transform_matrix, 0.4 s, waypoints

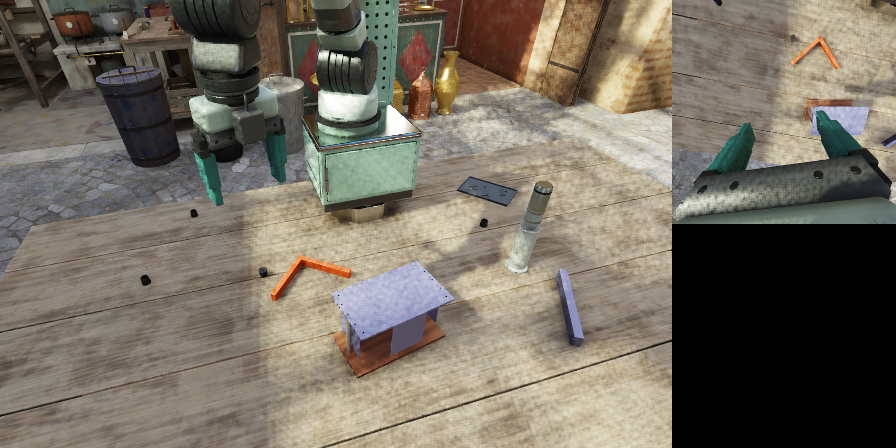R 394 -295 347, -4 -2 -100, -36 93 0, 86. Camera 873 -291 618, -77 20 -60, 27 96 -3
matrix: -0.931 -0.364 -0.038 0.394 -0.363 0.931 -0.020 -0.295 0.042 -0.005 -0.999 0.347; gripper: 0.086

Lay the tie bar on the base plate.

matrix: -0.737 -0.674 -0.053 0.420 -0.671 0.739 -0.053 -0.220 0.075 -0.004 -0.997 0.317; gripper: 0.081
